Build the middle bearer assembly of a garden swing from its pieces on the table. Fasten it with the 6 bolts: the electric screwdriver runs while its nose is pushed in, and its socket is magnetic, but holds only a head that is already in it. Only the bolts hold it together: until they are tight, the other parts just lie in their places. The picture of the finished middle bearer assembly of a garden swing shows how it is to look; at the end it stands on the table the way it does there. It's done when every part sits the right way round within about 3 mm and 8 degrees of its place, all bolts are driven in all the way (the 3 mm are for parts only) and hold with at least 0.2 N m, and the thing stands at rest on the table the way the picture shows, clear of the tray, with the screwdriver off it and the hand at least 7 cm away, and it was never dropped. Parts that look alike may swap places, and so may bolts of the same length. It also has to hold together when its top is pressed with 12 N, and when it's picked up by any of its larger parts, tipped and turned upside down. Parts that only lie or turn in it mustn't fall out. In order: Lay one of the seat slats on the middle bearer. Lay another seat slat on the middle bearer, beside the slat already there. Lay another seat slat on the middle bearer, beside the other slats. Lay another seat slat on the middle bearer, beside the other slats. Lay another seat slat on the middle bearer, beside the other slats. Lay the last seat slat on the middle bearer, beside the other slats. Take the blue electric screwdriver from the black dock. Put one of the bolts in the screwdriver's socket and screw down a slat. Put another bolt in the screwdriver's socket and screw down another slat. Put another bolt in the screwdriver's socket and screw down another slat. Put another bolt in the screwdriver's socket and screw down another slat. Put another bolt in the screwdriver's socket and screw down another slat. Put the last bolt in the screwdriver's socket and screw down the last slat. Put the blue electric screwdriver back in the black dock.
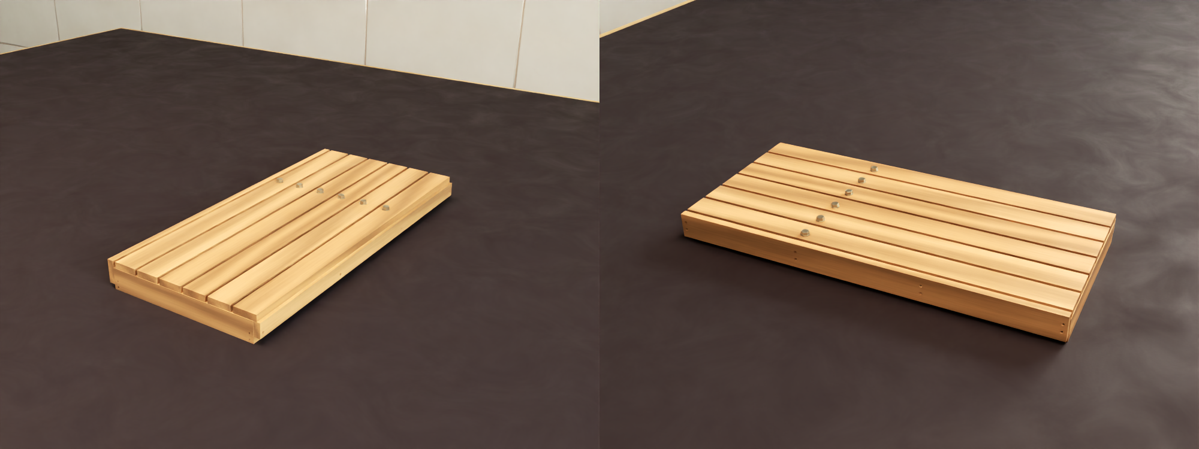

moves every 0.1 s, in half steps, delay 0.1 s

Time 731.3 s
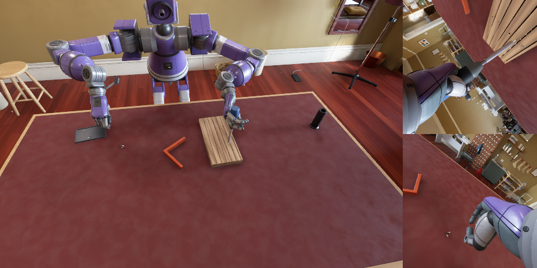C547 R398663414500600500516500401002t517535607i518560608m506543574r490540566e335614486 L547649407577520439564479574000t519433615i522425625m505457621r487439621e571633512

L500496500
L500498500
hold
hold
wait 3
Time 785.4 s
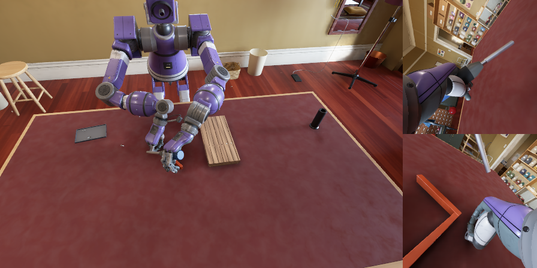C547 R448700409499600499447499415000t518541604i519555606m507545563r490543556e390651454 L477663360505586449581526552000t519433614i522426625m505457621r487439621e519632464

R500500502t500503499
R500494502
R500488502t500504499i501496499e498488494
R500480502
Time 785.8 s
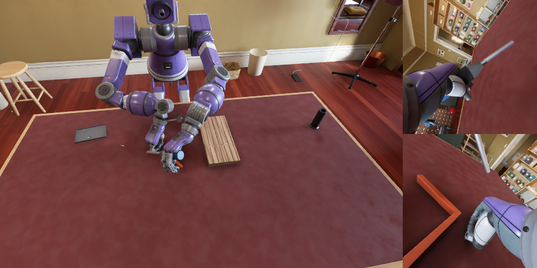C547 R448699410499600500447499415000t518541605i519554606m507545563r490543556e390650454 L477663360505586449581526552000t519433614i522426625m505457621r487439621e519632464

R498476500t500504498i501495498
R500474500t500505498
R500482500
Ri501495497
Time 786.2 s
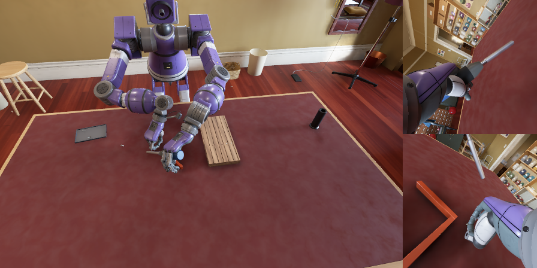C547 R448694410499600500447499415000t518541606i519554607m507545563r490543556e389648453 L477663360505586449581526552000t519433614i522426625m505457621r487439621e519632464

hold
hold
hold
R500498500
R498490496498500496500
